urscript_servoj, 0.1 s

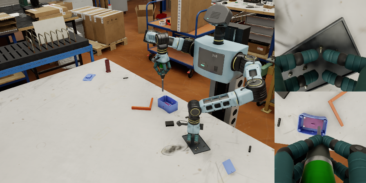R joints 111 41 -85 106 -69 104 -31, 415 -133 261, -1 -1 -100, 17 -99 0, 0, tips 21 -3 125, 19 8 128, -19 8 128, -19 -13 130. L joints 91 43 -108 86 -89 74 -101, 521 230 3, -2 2 -100, -81 -58 0, 5, tips 19 11 109, 19 -10 109, -19 -10 109, -19 10 109. Torso joints 592. Base. Camera 1330 863 929, -50 -70 -51, -79 61 -6
servoj([1.9329, 0.7167, -1.4781, 1.8528, -1.2059, 1.8143, -0.5489]) # right
rq_move(255) # right
set_thumb([0.021, -0.003, 0.125]) # right
set_index([0.019, 0.008, 0.128]) # right
set_middle([-0.019, 0.008, 0.128]) # right
set_ring([-0.019, -0.013, 0.130]) # right
servoj([1.5800, 0.7451, -1.8766, 1.5001, -1.5482, 1.2990, -1.7671]) # left
rq_move(244) # left
set_thumb([0.019, 0.011, 0.109]) # left
set_index([0.019, -0.010, 0.109]) # left
set_middle([-0.019, -0.010, 0.109]) # left
set_ring([-0.019, 0.010, 0.109]) # left
set_torso([0.592])
set_base([0.000, 0.000, 0.0000])

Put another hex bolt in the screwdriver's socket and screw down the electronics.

servoj([1.9344, 0.7163, -1.4770, 1.8521, -1.2046, 1.8157, -0.5485]) # right
set_thumb([0.018, 0.008, 0.118]) # right
set_index([0.019, -0.020, 0.108]) # right
set_middle([-0.019, -0.020, 0.108]) # right
set_ring([-0.019, 0.021, 0.107]) # right
servoj([1.5666, 0.7381, -1.8796, 1.4870, -1.5538, 1.2857, -1.7703]) # left
set_thumb([0.019, 0.010, 0.109]) # left
set_ring([-0.019, 0.011, 0.109]) # left
